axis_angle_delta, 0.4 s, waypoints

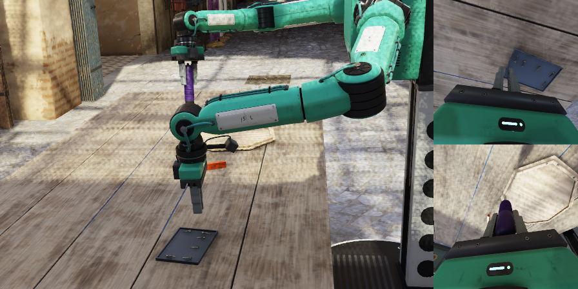R 684 -83 211, -3 24 -97, -71 -69 -14, 33. L 521 635 63, -3 -6 -100, -5 100 -6, 10. Base. Camera 268 1773 589, 17 -94 -31, -99 -16 -5

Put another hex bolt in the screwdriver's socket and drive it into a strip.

right position: 0.0 0.0 0.1; rotation: 0.99 0.15 -0.06 0.1; gripper: 2.3
left position: -0.4 4.4 -2.3; rotation: 0.60 -0.34 -0.73 5.8; gripper: 1.0
base: 0.0 0.0 0.0
